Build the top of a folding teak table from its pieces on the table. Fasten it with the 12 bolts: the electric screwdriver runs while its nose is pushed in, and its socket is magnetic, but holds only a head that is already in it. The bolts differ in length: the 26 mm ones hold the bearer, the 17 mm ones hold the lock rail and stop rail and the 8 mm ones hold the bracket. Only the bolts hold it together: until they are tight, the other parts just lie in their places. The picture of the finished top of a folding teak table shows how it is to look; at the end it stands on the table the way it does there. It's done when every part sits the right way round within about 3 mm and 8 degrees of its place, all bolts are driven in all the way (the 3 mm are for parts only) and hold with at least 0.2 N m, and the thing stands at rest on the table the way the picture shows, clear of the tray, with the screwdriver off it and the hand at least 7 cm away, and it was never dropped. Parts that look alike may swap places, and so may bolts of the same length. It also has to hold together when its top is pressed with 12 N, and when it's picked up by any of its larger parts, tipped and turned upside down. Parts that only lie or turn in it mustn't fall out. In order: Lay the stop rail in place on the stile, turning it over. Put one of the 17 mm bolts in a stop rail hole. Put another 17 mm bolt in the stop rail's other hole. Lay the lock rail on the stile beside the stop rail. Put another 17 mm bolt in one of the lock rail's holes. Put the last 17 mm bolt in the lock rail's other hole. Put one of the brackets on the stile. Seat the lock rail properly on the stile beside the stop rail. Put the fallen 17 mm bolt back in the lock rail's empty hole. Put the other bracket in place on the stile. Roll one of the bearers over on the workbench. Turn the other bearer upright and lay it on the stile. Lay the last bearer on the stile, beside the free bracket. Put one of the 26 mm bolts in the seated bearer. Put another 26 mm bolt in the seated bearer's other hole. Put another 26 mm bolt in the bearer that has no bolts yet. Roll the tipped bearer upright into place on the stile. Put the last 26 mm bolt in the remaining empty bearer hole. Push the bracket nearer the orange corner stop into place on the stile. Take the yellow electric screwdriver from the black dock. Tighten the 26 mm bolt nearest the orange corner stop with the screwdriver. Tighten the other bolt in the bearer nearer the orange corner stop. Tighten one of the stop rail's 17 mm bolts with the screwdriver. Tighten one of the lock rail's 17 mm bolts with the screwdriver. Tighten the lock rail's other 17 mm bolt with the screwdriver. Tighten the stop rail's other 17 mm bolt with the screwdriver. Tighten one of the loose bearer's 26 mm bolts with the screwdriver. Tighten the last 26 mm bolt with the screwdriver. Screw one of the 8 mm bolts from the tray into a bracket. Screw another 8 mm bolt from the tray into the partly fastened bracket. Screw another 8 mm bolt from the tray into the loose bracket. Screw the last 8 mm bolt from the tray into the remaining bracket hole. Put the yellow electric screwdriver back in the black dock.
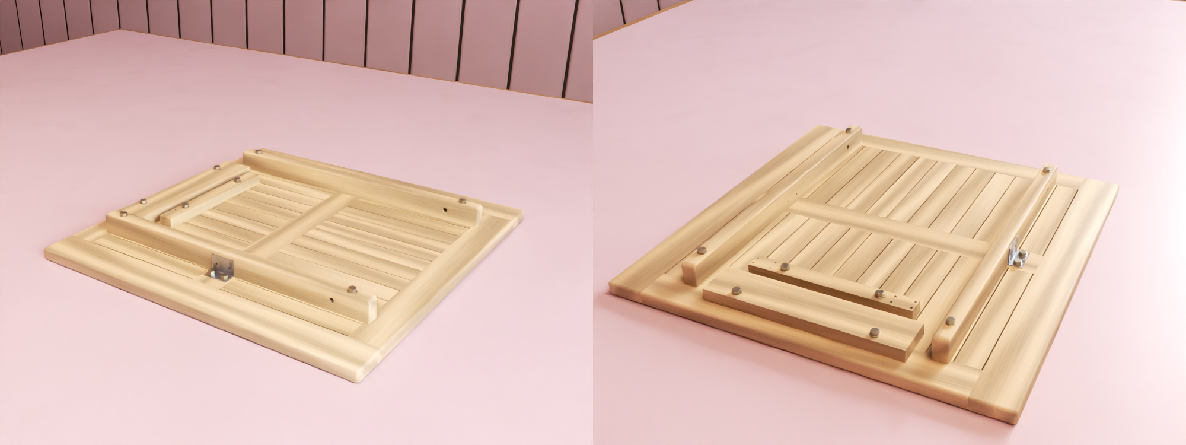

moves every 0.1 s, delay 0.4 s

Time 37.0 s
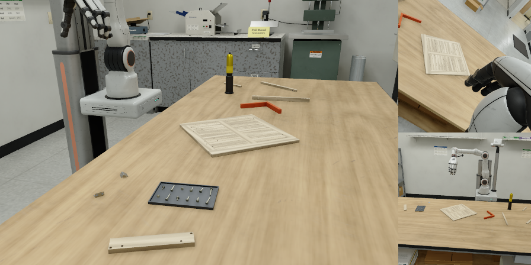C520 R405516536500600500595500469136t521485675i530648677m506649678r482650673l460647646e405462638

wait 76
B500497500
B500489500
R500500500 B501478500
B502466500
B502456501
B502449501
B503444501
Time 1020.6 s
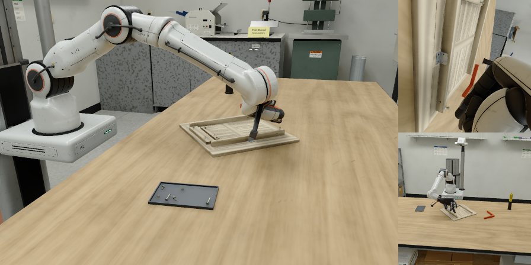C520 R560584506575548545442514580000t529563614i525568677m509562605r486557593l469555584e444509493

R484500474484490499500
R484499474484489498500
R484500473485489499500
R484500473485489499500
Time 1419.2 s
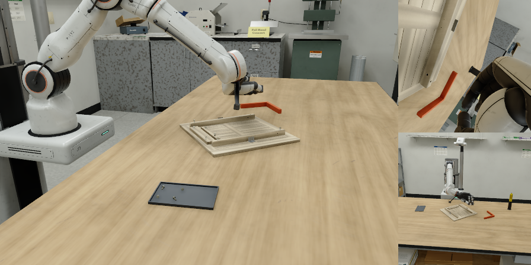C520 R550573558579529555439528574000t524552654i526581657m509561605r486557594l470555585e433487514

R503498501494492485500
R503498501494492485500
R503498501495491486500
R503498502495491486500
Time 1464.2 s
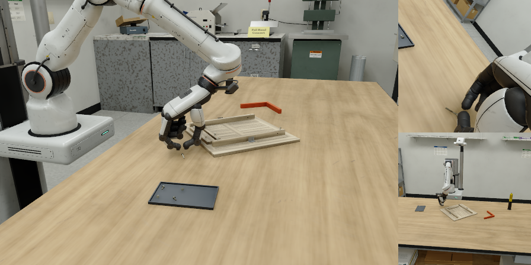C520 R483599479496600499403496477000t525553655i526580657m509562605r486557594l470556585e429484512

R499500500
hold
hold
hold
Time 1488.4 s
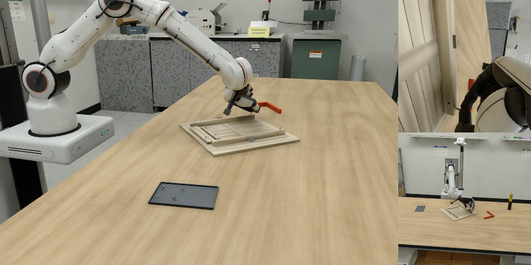C520 R549591559568561540447504584000t525559654i527575656m510563594r486559583l469558576e438492516

R496501497507500492500
R497501497506500493500
R498500498504500496500
R499500499502500498500
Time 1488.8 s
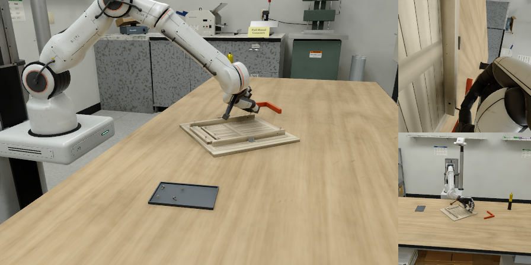C520 R549591559572555543447503585000t525559654i527575656m510563594r486559583l469558576e438492515

hold
hold
hold
hold
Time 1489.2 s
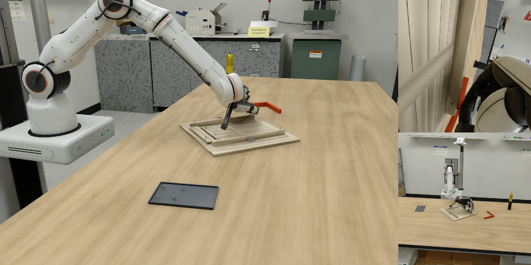C520 R548592558576545547447501585000t524559654i527575656m510563594r486559583l469558576e439493513

hold
hold
hold
hold
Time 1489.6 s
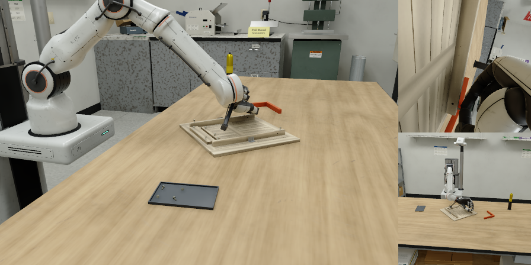C520 R548592558576545547447501585000t524558654i527575656m510563594r486559583l469558576e439493513

hold
hold
hold
hold
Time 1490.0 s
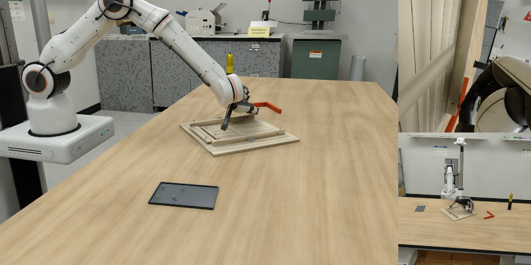C520 R548592558576545547447501585000t524559653i527575656m510563594r486559583l469558576e439494513

hold
hold
hold
hold
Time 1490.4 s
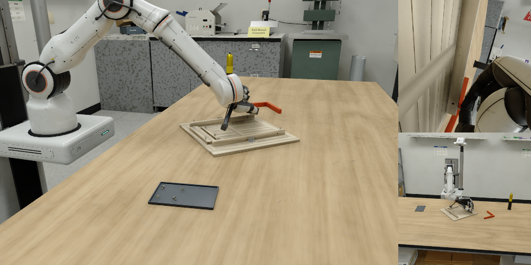C520 R548592558576545547447501585000t524558654i526575656m510563594r486559583l469558576e439493513

hold
hold
hold
hold
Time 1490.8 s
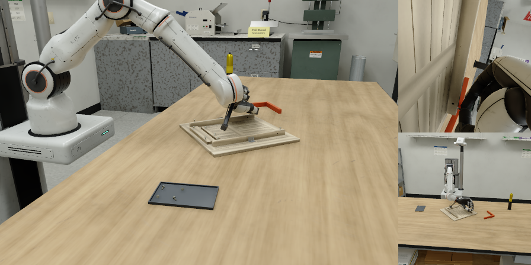C520 R548592558576545547447501585000t524558654i526575656m510563594r486559583l469558576e439493513

hold
hold
hold
hold
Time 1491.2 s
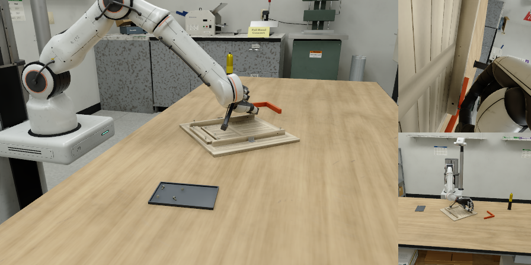C520 R548592558576545547447501585000t524559654i526575656m510563594r486559583l469558576e439493513

hold
hold
hold
hold
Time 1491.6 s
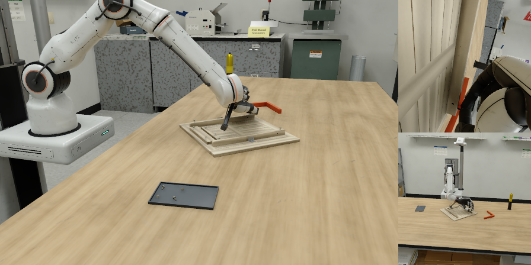C520 R548592558576545547447501585000t524559653i527575656m510563594r486559583l469558576e439493513

hold
hold
hold
hold
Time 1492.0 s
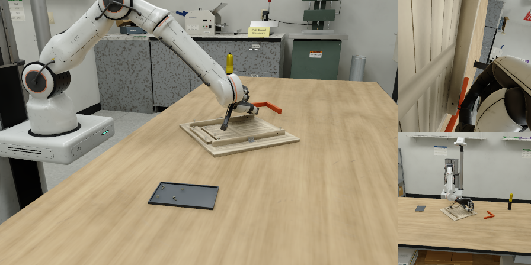C520 R548592558576545547447501585000t524559653i527575656m510563594r486559583l469558576e439493513

hold
hold
hold
hold
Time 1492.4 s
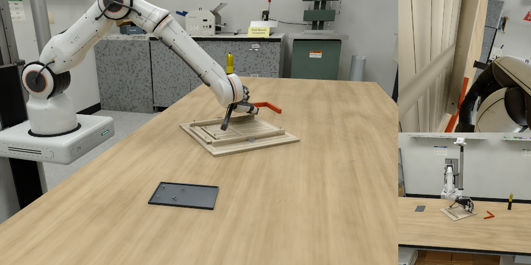C520 R548592558576545547447501585000t524558654i526575656m510563594r486559583l469558576e439493513

hold
hold
hold
hold
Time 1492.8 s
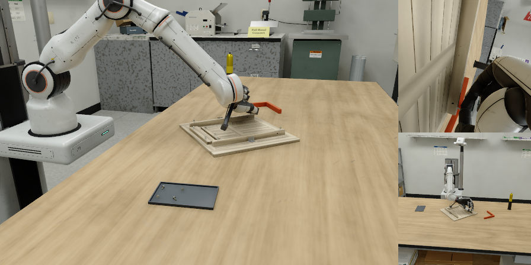C520 R548592558576545547447501585000t524558654i526575656m510563594r486559583l468558576e439493513

hold
hold
hold
hold
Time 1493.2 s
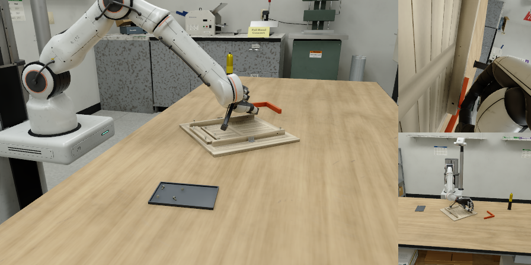C520 R548592558576545547447501585000t524559653i527575656m510563594r486559583l469558576e439493513

hold
hold
Rt500501500m499499501r500500501l501499501
Rt500499500i500501500m499499506r500499505l502498504
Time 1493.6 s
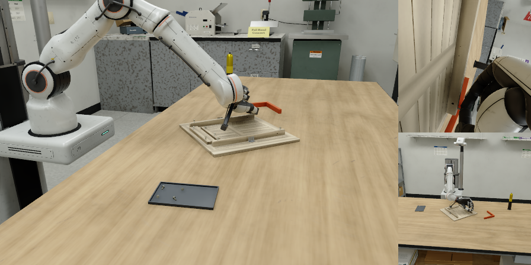C520 R548592558576545547447501585000t524559653i527575656m510563594r486559583l469558576e439493513

Rt500497501i499503501m499499510r500499508l501499506
Rt500497501i499504501m500500509r500499508l501499507
Rm500500503r500499506l500499505
Ri500501500m500500503
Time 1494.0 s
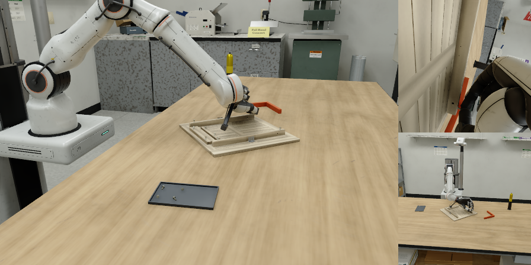C520 R548592558576545547447501585000t524558654i527575656m509563594r486559584l469558576e439493513

Rt500497500i500502500
hold
hold
hold
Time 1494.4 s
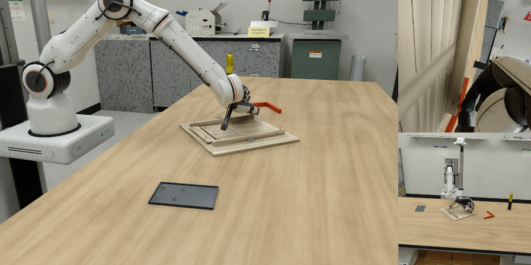C520 R548592558576545547447501585000t524555655i526579657m509562603r486557593l470556584e439494513

hold
hold
hold
hold
